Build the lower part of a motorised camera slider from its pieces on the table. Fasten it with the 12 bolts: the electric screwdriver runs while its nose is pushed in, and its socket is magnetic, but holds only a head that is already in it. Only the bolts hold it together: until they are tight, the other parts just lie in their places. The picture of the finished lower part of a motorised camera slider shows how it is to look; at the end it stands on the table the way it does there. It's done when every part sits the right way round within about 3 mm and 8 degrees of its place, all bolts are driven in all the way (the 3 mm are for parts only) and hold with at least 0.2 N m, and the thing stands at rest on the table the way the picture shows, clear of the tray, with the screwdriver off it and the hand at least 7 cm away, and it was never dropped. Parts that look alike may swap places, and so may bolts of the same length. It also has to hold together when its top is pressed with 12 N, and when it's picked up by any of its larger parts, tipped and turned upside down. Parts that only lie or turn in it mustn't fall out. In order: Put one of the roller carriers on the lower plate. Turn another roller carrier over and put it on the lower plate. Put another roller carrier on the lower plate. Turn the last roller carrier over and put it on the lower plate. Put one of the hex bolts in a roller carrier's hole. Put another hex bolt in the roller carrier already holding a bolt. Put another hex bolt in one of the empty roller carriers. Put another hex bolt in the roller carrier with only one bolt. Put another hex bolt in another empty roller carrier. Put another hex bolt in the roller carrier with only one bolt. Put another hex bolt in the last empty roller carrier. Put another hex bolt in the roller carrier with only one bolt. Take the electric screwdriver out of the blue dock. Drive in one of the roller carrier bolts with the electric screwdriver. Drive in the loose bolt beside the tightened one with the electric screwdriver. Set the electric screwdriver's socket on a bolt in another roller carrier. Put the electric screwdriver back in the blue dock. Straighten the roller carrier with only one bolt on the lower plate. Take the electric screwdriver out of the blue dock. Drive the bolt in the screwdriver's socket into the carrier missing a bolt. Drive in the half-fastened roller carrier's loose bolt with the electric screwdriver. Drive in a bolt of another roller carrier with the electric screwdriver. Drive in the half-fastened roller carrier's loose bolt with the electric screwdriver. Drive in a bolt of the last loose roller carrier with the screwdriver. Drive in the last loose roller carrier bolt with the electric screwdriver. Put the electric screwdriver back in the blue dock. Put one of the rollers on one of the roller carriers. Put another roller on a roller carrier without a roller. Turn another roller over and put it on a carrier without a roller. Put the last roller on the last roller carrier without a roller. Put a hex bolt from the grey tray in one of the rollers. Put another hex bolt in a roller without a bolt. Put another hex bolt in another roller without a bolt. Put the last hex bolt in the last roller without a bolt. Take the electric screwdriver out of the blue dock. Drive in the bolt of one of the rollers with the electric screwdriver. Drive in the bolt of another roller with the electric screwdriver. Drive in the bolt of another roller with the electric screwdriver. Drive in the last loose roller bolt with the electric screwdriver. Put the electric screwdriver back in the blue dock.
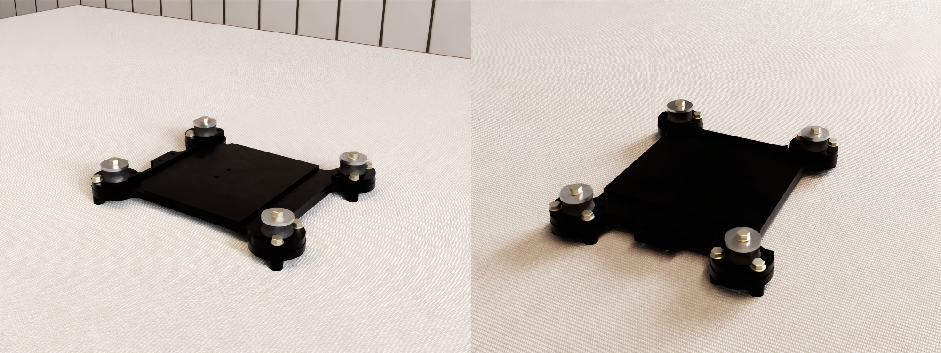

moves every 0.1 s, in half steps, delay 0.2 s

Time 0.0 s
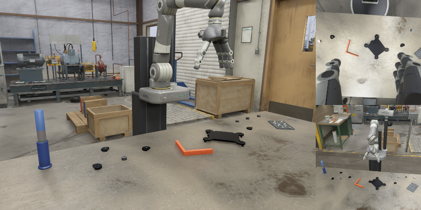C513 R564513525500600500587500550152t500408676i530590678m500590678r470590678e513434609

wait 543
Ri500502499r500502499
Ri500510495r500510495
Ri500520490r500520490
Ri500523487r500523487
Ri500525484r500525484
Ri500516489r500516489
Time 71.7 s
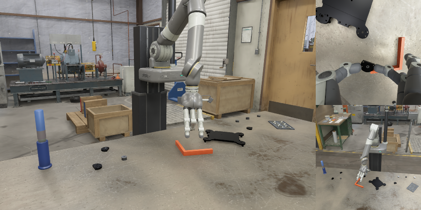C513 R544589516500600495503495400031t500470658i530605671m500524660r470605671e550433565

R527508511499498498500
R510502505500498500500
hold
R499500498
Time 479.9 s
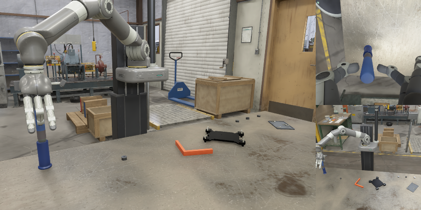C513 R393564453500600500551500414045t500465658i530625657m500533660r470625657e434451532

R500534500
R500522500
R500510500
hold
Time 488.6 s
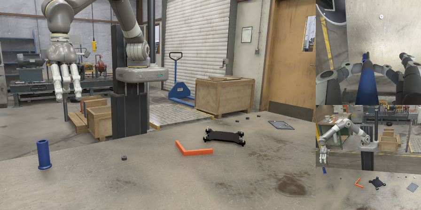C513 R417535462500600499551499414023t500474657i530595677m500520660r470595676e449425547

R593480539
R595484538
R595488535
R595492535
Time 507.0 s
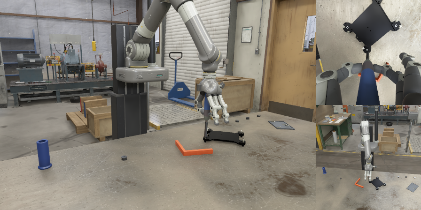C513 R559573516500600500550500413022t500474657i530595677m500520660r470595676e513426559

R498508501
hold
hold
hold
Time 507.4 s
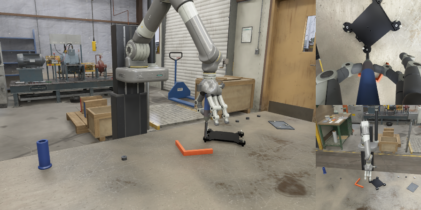C513 R559573516500600500550500413022t500474657i530595677m500520660r470595676e514426558

R498508501
hold
hold
hold
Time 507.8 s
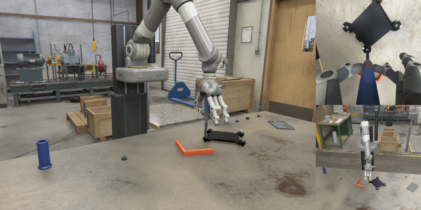C513 R559573516500600500550500413022t500474657i530595677m500520660r470595676e514427558

R498508501
hold
hold
hold
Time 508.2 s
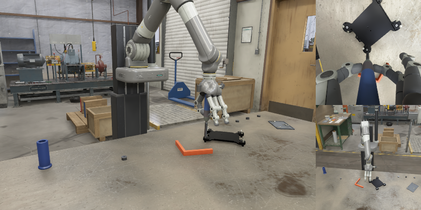C513 R559573516500600500550500413022t500474657i530595677m500520660r470595676e514427558

hold
hold
hold
R500510500m500474484
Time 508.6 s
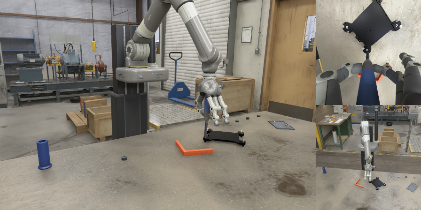C513 R559574516500600500550500413022t500474657i530595677m500520660r470595676e514427558

R500516500
R498516501
R498518501
hold
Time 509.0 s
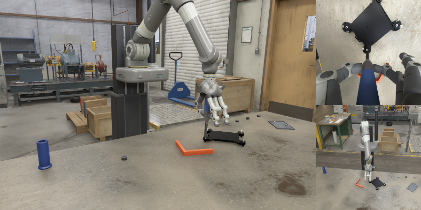C513 R559574516500600500550500413022t500474657i530595677m500520659r470595676e514427558

R498520501t500515493m500475486
hold
R498522501
hold
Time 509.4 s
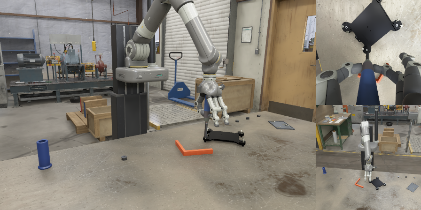C513 R559574516500600500550500413022t500474657i530595677m500520659r470595676e514428557

hold
hold
R498522501
hold
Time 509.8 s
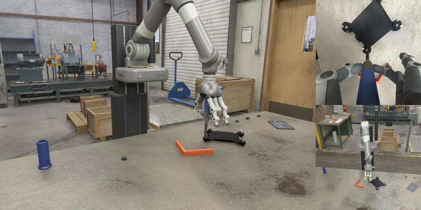C513 R559575516500600500550500413022t500474656i530595677m500520659r470595676e514428557

hold
R498522501
hold
hold
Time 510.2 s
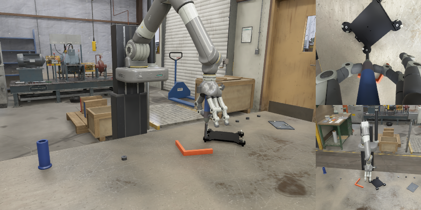C513 R559575516500600500550500413022t500474656i530595677m500520659r470595676e514428557

R498522501
hold
hold
hold
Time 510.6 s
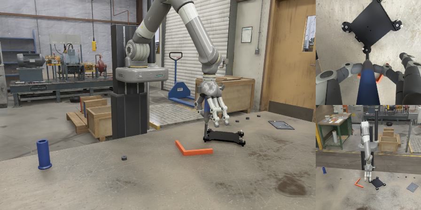C513 R559575516500600500550500413022t500474656i530595677m500520659r470595676e514428557

hold
hold
hold
Re522512505
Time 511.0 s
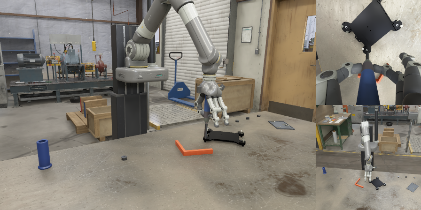C513 R559575516500600500550500413022t500474656i530595677m500520659r470595676e514428557

hold
hold
hold
hold
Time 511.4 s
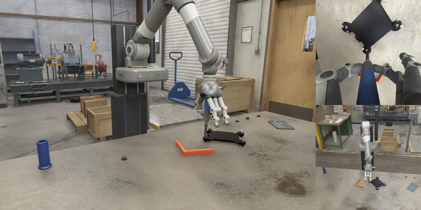C513 R559575516500600500550500413022t500474656i530595677m500520659r470595676e516428559

hold
hold
hold
hold
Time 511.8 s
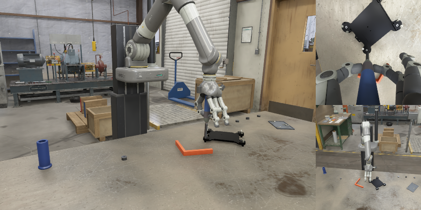C513 R559575516500600500550500413022t500474656i530595677m500520659r470595676e516428559

hold
hold
hold
hold
hold
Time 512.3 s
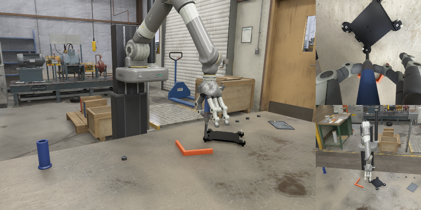C513 R559575516500600500550500413022t500474656i530595677m500520659r470595676e516428559

hold
hold
hold
hold
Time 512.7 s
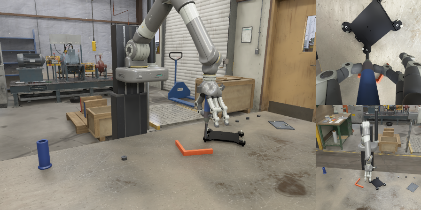C513 R559575516500600500550500413022t500474656i530595677m500520659r470595676e516428559

hold
hold
R500522503
R506520508496500508500
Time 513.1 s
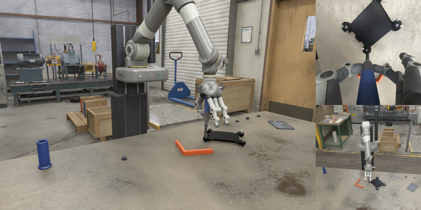C513 R559575516500600500550500413022t500474656i530595677m500520659r470595676e516428559

R516518510493498516500
R523516515488498520500
R524514513487500522500
R524516513488500523500
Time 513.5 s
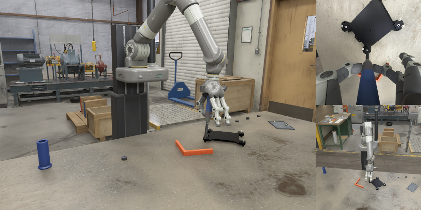C513 R562575517490599494550500414022t500474657i530595677m500520659r470595676e524430565

R526516512488500523500
R526516512488500523500
R526516512490498522500
R526514512490498522500
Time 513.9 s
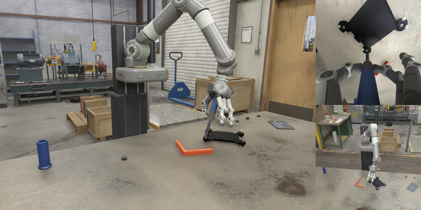C513 R566576520473595486549502413022t500474657i530595677m500520659r470595676e537436574

R523510512490498519500
R516504507495500512500
R505496503498500504500
R497490500
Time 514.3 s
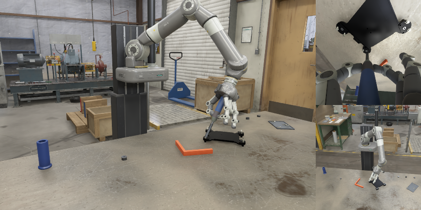C513 R571576522459589480550503413023t500474657i530595677m500520660r470595676e546444580

R497486500
R500492500
hold
R500498500
